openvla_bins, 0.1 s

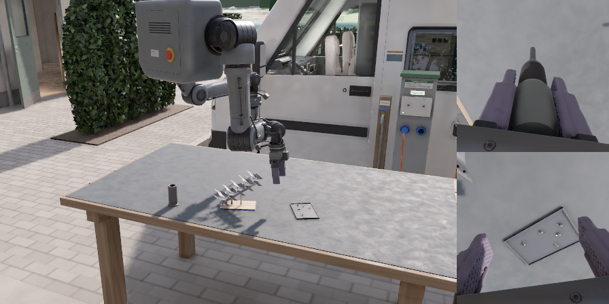R 219 108 1828, 11 96 25, 35 -27 90, 94. L 120 -169 2215, 1 95 31, -75 21 -63, 37. Base. Camera 820, -1 -95 -31

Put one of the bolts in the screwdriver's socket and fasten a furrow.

140 134 127 131 135 136 255 128 128 128 128 128 128 0 128 128 128
